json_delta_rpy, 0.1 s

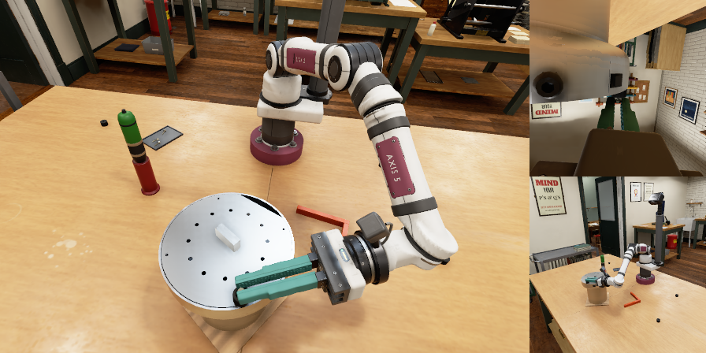R 565 5 213, 34 -93 -15, 94 34 2, 8. Camera 715 33 552, -72 -6 -69, -13 99 5

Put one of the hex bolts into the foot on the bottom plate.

{"arm": {"position": {"x": 0.0, "y": 0.0, "z": -0.5}, "grip": 0.31}}
